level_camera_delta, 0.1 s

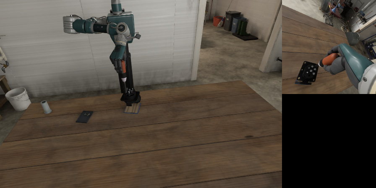R -137 438 915, 5 100 -1, -39 1 -92, 26, tips 15 24 125, 23 65 125, 7 65 125, -10 43 56, -22 42 51. Base. Camera 761, -3 56 83, 100 6 0

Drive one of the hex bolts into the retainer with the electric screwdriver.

R501502500500500500485t502531489i497482494m499487495r500500500l501499500
